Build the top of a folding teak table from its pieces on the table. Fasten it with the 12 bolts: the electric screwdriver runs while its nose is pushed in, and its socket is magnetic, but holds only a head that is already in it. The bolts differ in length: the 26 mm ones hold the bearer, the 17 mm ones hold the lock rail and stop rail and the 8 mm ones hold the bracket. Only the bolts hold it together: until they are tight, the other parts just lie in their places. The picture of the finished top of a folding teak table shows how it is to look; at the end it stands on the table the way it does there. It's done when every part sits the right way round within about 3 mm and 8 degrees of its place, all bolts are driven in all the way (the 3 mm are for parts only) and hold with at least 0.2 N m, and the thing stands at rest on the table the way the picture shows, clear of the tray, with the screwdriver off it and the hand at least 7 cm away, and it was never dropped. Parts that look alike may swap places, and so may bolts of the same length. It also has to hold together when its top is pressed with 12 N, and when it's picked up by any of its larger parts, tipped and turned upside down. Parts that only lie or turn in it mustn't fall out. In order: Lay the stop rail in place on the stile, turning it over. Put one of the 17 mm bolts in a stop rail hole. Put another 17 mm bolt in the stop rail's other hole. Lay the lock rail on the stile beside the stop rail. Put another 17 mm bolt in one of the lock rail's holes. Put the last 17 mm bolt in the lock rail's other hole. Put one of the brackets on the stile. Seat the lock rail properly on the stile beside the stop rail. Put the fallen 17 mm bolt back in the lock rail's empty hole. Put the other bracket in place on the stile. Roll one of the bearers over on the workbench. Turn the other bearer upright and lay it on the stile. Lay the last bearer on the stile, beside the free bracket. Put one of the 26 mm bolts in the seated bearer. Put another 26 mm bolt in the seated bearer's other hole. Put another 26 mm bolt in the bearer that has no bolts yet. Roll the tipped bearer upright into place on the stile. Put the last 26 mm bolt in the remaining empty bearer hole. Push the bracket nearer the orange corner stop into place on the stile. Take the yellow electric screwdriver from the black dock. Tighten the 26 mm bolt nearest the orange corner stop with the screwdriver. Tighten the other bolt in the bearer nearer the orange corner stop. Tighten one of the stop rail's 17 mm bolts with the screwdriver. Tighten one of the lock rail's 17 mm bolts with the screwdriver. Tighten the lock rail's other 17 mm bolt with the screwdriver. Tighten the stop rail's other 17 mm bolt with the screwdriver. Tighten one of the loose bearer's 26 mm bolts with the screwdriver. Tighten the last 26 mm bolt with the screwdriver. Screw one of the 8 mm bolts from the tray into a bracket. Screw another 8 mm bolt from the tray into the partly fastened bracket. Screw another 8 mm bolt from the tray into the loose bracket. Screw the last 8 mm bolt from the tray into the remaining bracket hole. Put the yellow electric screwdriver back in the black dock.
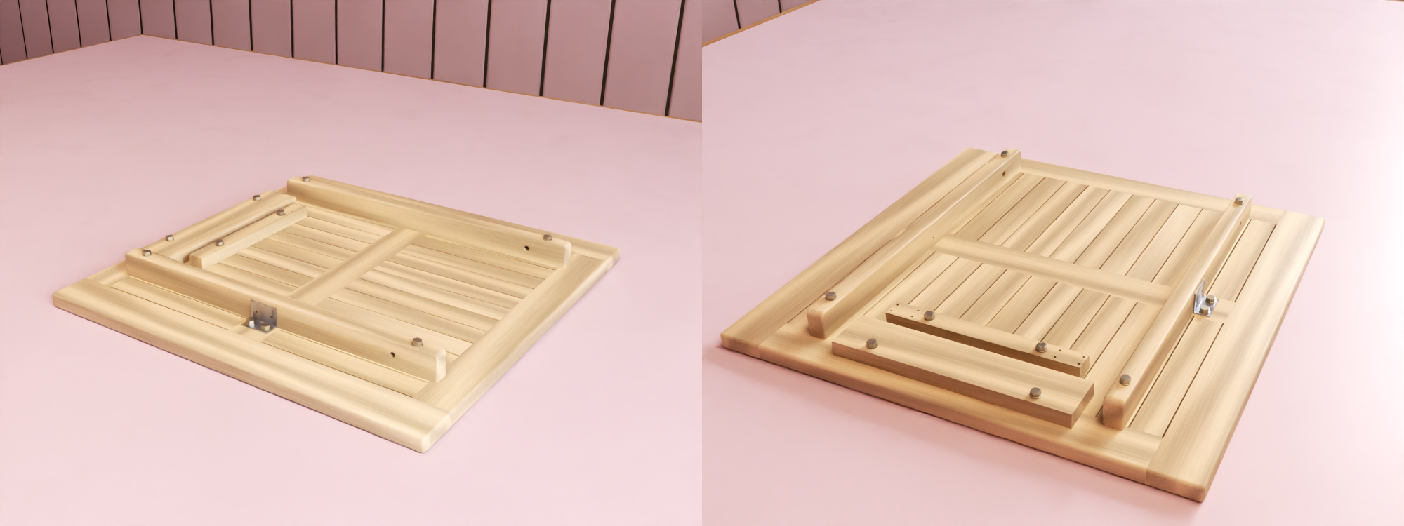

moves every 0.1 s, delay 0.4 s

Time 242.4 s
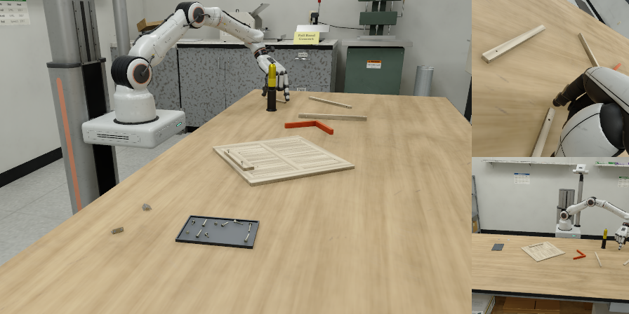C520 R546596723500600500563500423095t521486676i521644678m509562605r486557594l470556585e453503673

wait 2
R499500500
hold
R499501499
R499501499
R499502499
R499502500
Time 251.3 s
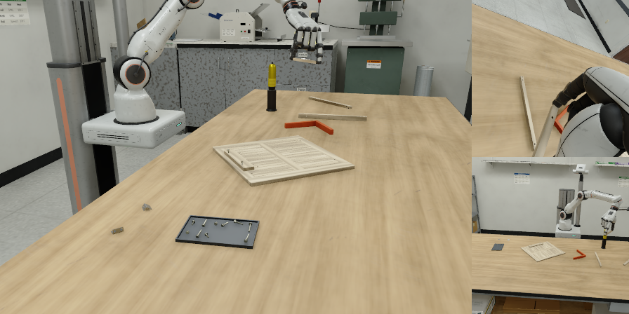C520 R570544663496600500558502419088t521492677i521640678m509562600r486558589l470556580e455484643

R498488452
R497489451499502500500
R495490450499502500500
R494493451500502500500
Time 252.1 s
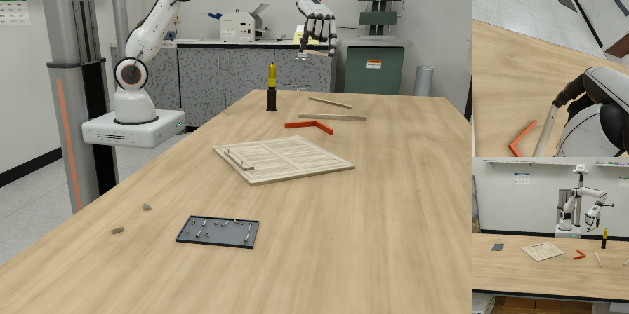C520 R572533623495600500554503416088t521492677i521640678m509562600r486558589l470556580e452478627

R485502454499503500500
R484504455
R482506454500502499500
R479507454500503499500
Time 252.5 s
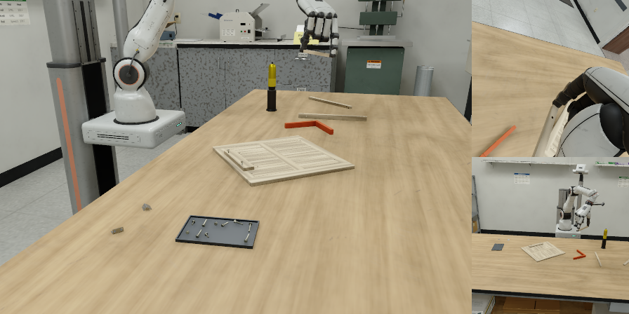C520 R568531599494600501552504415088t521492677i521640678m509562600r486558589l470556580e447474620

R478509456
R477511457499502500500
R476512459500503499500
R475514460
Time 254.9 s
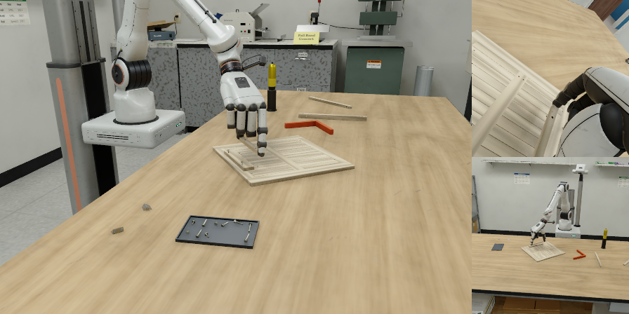C520 R506587515500600502536502407088t521492677i521640678m509562600r486558589l470556580e424467600

hold
hold
hold
hold
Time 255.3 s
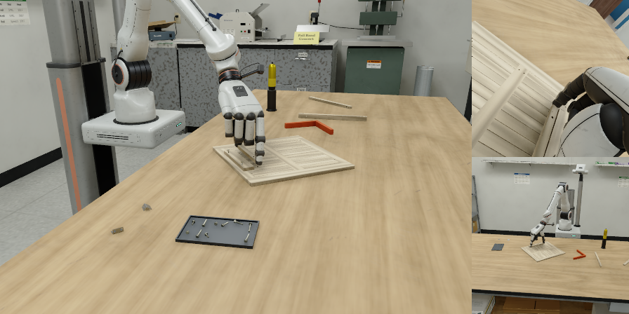C520 R505592514499600502536502407088t521492677i521640678m509562600r486558589l470556580e425467598

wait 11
R500500500500501500500
R500502500
R499504501
R499504501
R499502500
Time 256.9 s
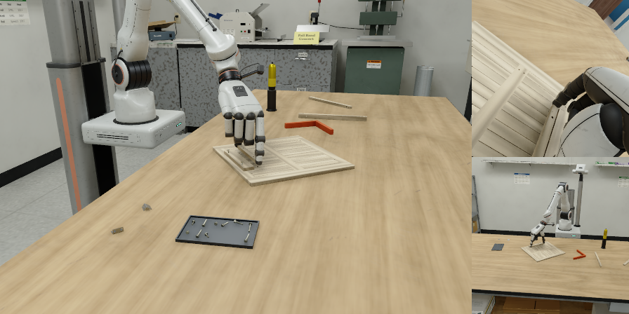C520 R505592514499600501536501407088t521492677i521640678m509562600r486558589l470556580e425467598

hold
hold
hold
hold
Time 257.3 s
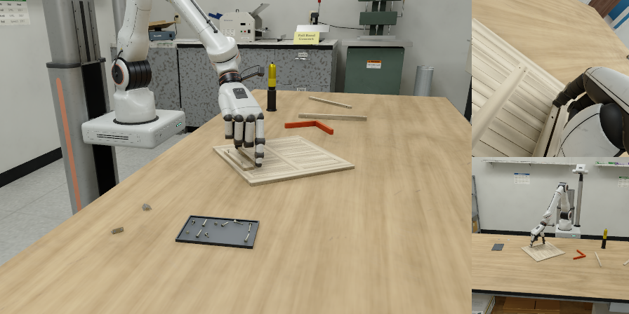C520 R505594515499600501535501406088t521492677i521640678m509562600r486558589l470556580e426468598

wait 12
R500500501
R500501501
R500502501
R499502501
R499502500
hold
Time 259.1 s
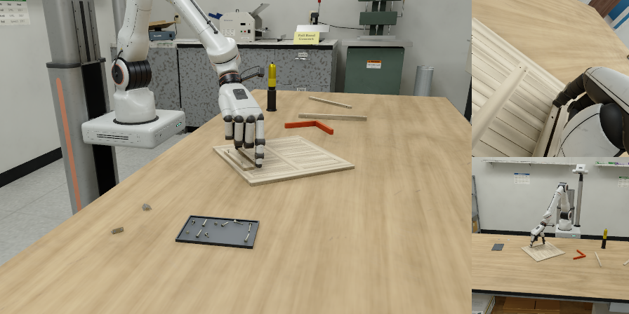C520 R505594515499600501535501406088t521492677i521640678m509562600r486558589l470556580e426468597

R499500500500501500500
R499500501
hold
hold
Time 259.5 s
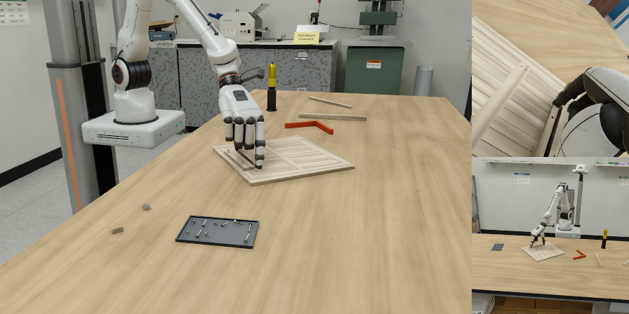C520 R505595515499600501535501406088t521492677i521640678m509562600r486558589l470556580e427468597

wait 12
Rt500503501i500497501
Rt500501500i500499500
Rt500499500i500501500
Rt500499500i500501500
Rt500498500i500502500
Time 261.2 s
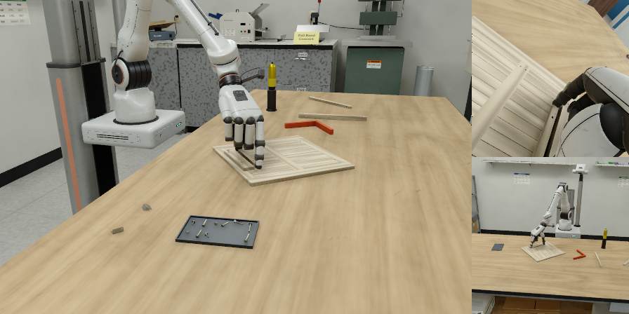C520 R505595515500600501534501406088t521492677i521640678m509562600r486558589l470556580e427468597

Rt500498500i500502500
Rt500496499i500504499
Rm500500502r500500502l500500502
Rt500499500
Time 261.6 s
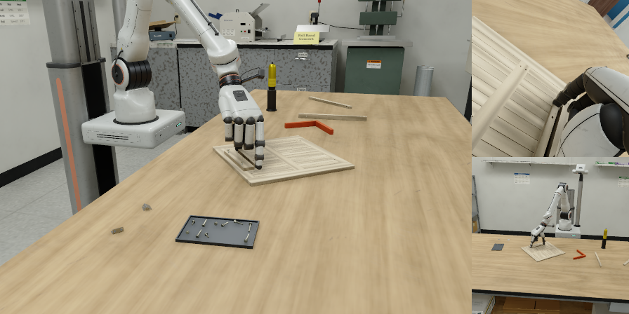C520 R505595515499600501534501406090t521491676i521642678m509562600r486558589l470556580e427468597

Ri500503499l500500501
hold
Ri500505499
hold
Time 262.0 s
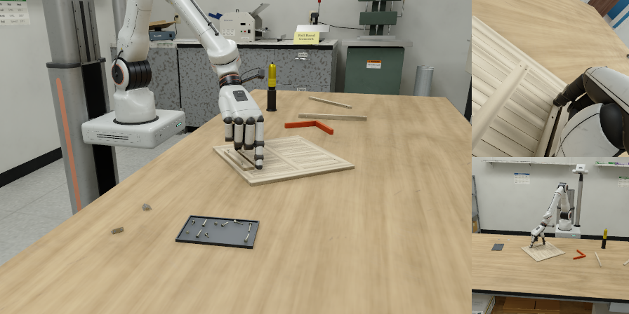C520 R505595515499600501534501406095t521487676i521644678m509562600r486558589l470556580e427468597

Ri501504499
Ri501500500
Ri500498501
Rm500500501r500499501l500500501
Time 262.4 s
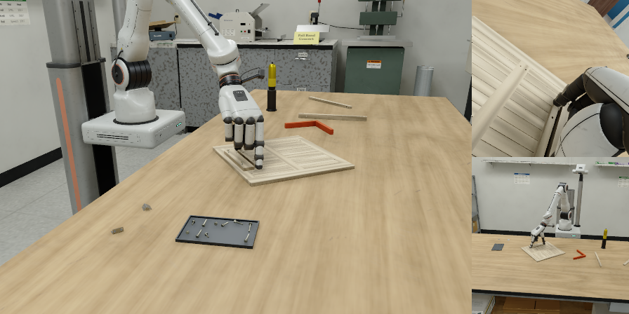C520 R505595515499600501534501406095t521487676i521644678m509562602r486558590l470556582e427468597

hold
hold
R499496500
R499491500
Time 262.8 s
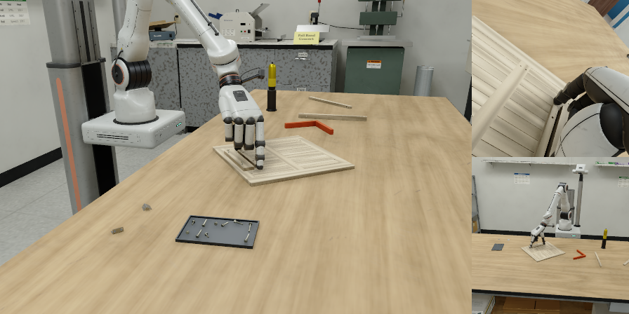C520 R505595515499600501534501406096t521487676i521647677m509562602r486558590l470556582e427468597

R500486500m500500501r500500501l500500501
R500483501m500500502
R500478501r500500502l500500502
R499474500
R499480500m500500501
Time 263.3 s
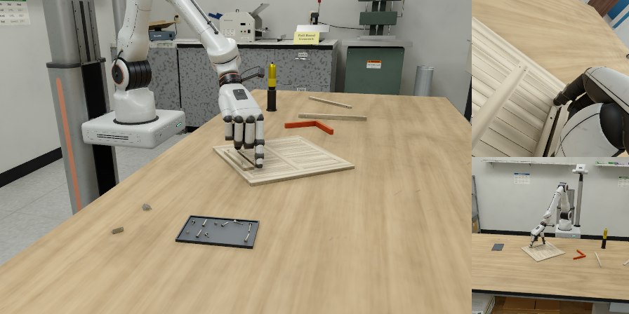C520 R505593515499600501534501406096t521487676i521646677m509562603r486557591l470556582e426468598

R499492500
hold
hold
hold
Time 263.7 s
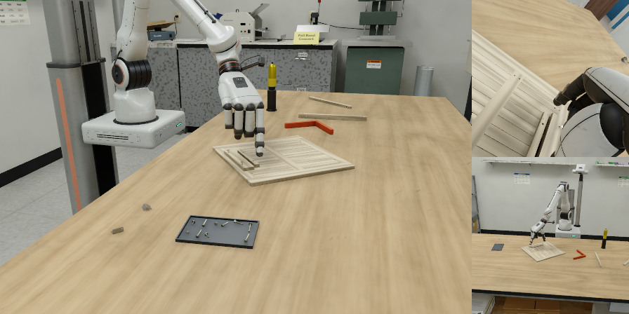C520 R505584515500600501534501406096t521487676i521646677m509562605r486557593l470556584e422466601

hold
hold
hold
hold
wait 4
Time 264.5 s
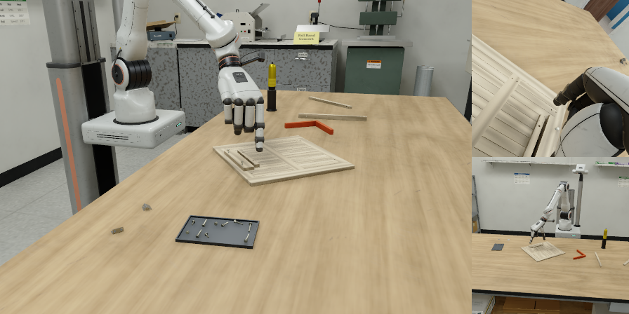C520 R505583515499600501534501406096t521487676i521646677m509562605r486557593l470556585e422466601

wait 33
Rt500499500
Ri500501500
Rt500498499i500502499
Rt500498499
hold
hold
hold
hold
hold
hold
R499499498t500512502i500496500
R498500493500499500500t500517502i500491500
R496501485t500516501i500492500
R493502475499498499500t500512500i500494498
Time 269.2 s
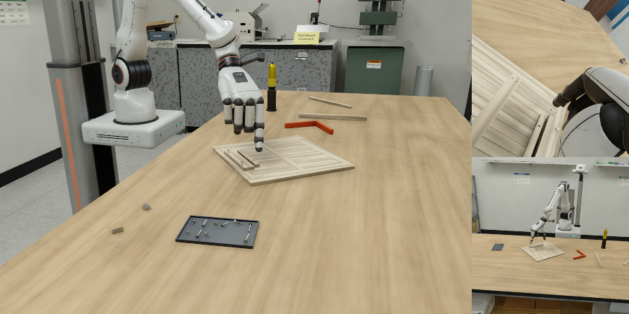C520 R505583515499600501534501406097t521485675i521643678m509562605r486557593l470556585e422466601

R490503467499497499500t500511500i500493499
R489504461499497499500t500513500i500490500
R488503457499497499500t500512500i500488500
R487503457499497499500t500510500i500488500
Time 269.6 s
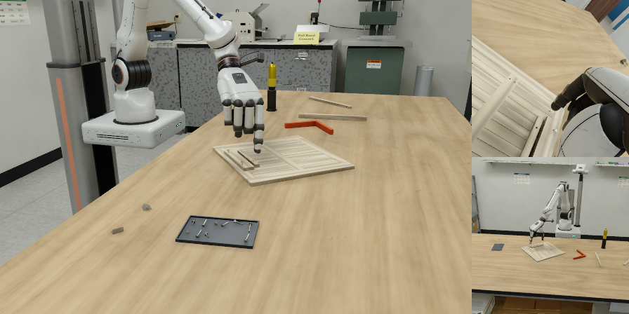C520 R504583511499600501535501406076t521500677i521633679m509562605r486557593l470556585e422466600

R487503456498497500500t500508496i500489497
R488503457498497500500t500509489i500488488
R488503456498496499500t501509483i501488481
R488503457498496499500i502489482
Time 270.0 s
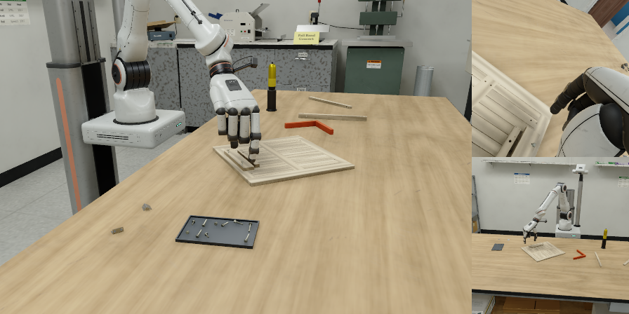C520 R500585495500600501540501408057t521514677i521623678m509562605r486557593l470556585e425469591

R488503457498497499500t501503491i502490490
R488503457498497499500t502507494i502489497
R488503457498497499500t502512495i502489499
R488503457499497499500i501488500
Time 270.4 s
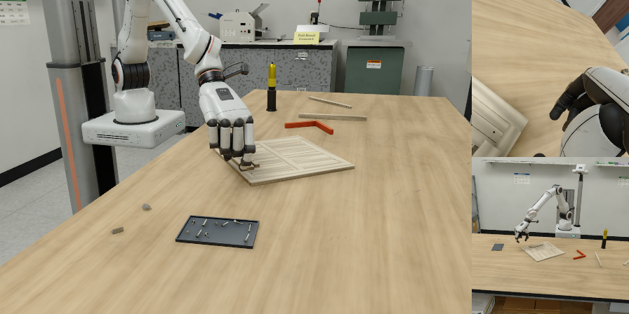C520 R495587476500600500545500411035t522527667i522605666m509562605r486557593l470556585e426474580

R488503457498497499500i500493500
R488503457498497499500t500504500i500495500
R489503458498497499500t500508500i501496500
R489503457498497499500t500509500
